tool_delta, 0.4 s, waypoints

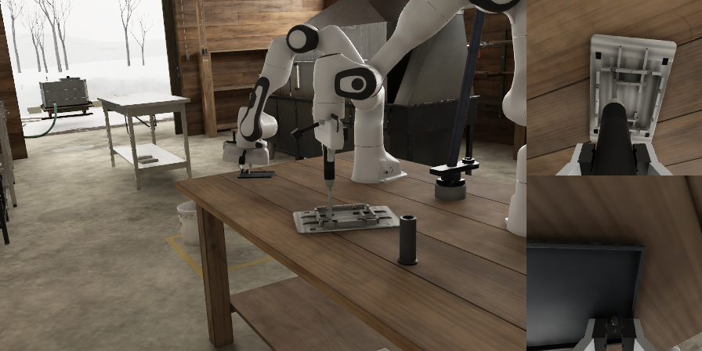R -112 505 2149, -13 99 1, -98 -13 14, 12. L 170 308 1433, -4 100 -1, -12 0 99, 31. Camera 523, -2 24 97, 100 6 0

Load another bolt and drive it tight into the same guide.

R500500500500500500497 L499500500500500500469
